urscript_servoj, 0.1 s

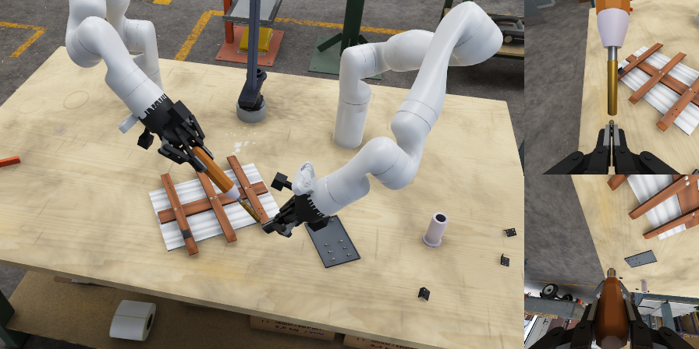R joints 6 27 -17 88 -42 47 -88, 561 24 318, 16 70 -70, -99 10 -13, 30. L joints -34 53 -51 83 -5 54 100, 596 191 179, 2 -67 -74, -99 10 -12, 2. Camera 1254 307 1014, -69 -15 -71, -21 98 0
servoj([0.0967, 0.4795, -0.3048, 1.5306, -0.7318, 0.8202, -1.5336]) # right
rq_move(164) # right
servoj([-0.5913, 0.9319, -0.8826, 1.4550, -0.0903, 0.9381, 1.7490]) # left
rq_move(250) # left

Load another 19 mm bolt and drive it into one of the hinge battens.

servoj([0.0922, 0.4779, -0.3074, 1.5316, -0.7371, 0.8207, -1.5296]) # right
rq_move(255) # right
rq_move(255) # left
